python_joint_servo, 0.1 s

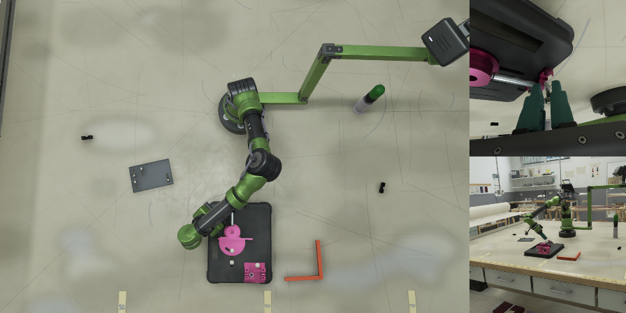R joints -16 55 -54 90 4 121 133, 357 -64 72, -42 43 -80, -71 -70 0, 14. Camera 417 -34 1364, -18 1 -98, 0 100 1
arm.servo_j([-0.275, 0.961, -0.943, 1.574, 0.071, 2.112, 2.323])
arm.gripper.move(0.014)

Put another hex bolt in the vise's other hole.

arm.servo_j([-0.276, 0.971, -0.944, 1.568, 0.071, 2.111, 2.329])
arm.gripper.move(0.000)
